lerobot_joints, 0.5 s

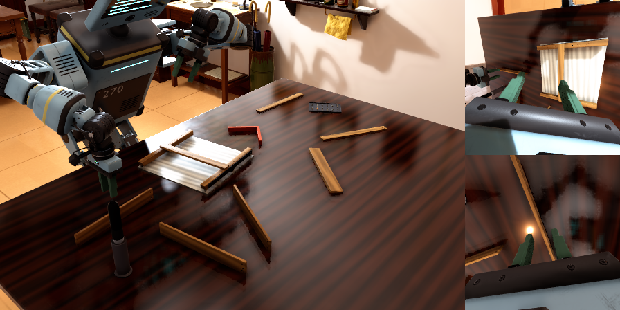R joints -26 130 40 91 112 -67 -61, 544 -389 118, 0 0 -100, -100 3 0, 35. L joints 126 36 -65 113 -64 85 -107, 408 53 320, -9 -49 -87, 15 86 -50, 64. Torso joints 358. Base. Camera 1613 -1016 920, -58 64 -50, 74 67 0
{"right_j1.pos": -26.5, "right_j2.pos": 129.5, "right_j3.pos": 39.8, "right_j4.pos": 91.2, "right_j5.pos": 111.7, "right_j6.pos": -67.4, "right_j7.pos": -61.1, "right_grip.pos": 31, "left_j1.pos": 126.2, "left_j2.pos": 35.9, "left_j3.pos": -65.2, "left_j4.pos": 112.8, "left_j5.pos": -64.5, "left_j6.pos": 85.2, "left_j7.pos": -106.9, "left_grip.pos": 58, "t1.pos": 358.4, "forward.pos": 0.0, "left.pos": 0.0, "turn_left.pos": 0.0}

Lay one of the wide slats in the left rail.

{"right_j1.pos": -29.2, "right_j2.pos": 130.4, "right_j3.pos": 40.8, "right_j4.pos": 88.9, "right_j5.pos": 111.5, "right_j6.pos": -66.4, "right_j7.pos": -68.7, "right_grip.pos": 31, "left_j1.pos": 126.2, "left_j2.pos": 36.0, "left_j3.pos": -65.2, "left_j4.pos": 113.0, "left_j5.pos": -64.5, "left_j6.pos": 85.2, "left_j7.pos": -106.9, "left_grip.pos": 58, "t1.pos": 358.4, "forward.pos": 0.0, "left.pos": 0.0, "turn_left.pos": 0.0}
